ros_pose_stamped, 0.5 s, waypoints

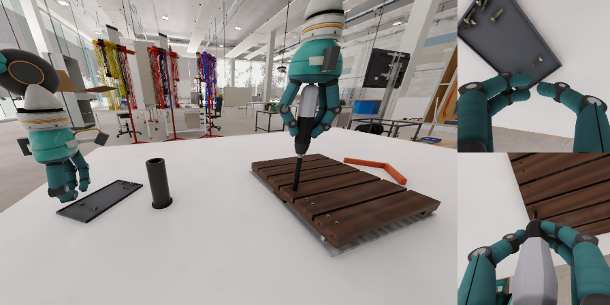R 490 -181 185, 3 0 -100, 0 -100 0, 18, tips 0 -18 144, 12 17 146, -12 18 145. L 498 302 46, 0 0 -100, -90 -44 0, 7, tips 0 13 129, 12 -12 131, -12 -11 130. Base. Head -4 20. Camera 194 -7 246, 94 -7 -34, -8 -100 0
right_pose: {position: {x: 0.4901, y: -0.1807, z: 0.1846}, orientation: {x: -1.000, y: 0.000, z: -0.016, w: 0.002}}
right_gripper: {position: 0.0185}
right_thumb: {thumb_x: 0.0000, thumb_y: -0.0176, thumb_z: 0.1439}
right_index: {index_x: 0.0115, index_y: 0.0174, index_z: 0.1457}
right_middle: {middle_x: -0.0115, middle_y: 0.0185, middle_z: 0.1455}
left_pose: {position: {x: 0.4985, y: 0.3023, z: 0.0458}, orientation: {x: 0.848, y: -0.531, z: 0.000, w: 0.001}}
left_gripper: {position: 0.0070}
left_thumb: {thumb_x: 0.0000, thumb_y: 0.0126, thumb_z: 0.1290}
left_index: {index_x: 0.0115, index_y: -0.0116, index_z: 0.1306}
left_middle: {middle_x: -0.0115, middle_y: -0.0114, middle_z: 0.1305}
base: {forward: 0.0000, left: 0.0000, turn_left: 0.000}
head: {pan: -0.076, tilt: 0.348}

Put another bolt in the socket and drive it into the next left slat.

right_pose: {position: {x: 0.4903, y: -0.1814, z: 0.1733}, orientation: {x: -1.000, y: 0.001, z: -0.013, w: 0.003}}
right_gripper: {position: 0.0037}
right_thumb: {thumb_x: 0.0000, thumb_y: 0.0067, thumb_z: 0.1320}
right_index: {index_x: 0.0115, index_y: -0.0026, index_z: 0.1378}
right_middle: {middle_x: -0.0115, middle_y: -0.0016, middle_z: 0.1376}
left_pose: {position: {x: 0.4996, y: 0.3021, z: 0.0456}, orientation: {x: 0.848, y: -0.531, z: -0.001, w: 0.001}}
left_gripper: {position: 0.0074}
left_thumb: {thumb_x: 0.0000, thumb_y: 0.0129, thumb_z: 0.1291}
left_index: {index_x: 0.0115, index_y: -0.0115, index_z: 0.1306}
left_middle: {middle_x: -0.0115, middle_y: -0.0115, middle_z: 0.1303}
head: {pan: -0.074, tilt: 0.348}
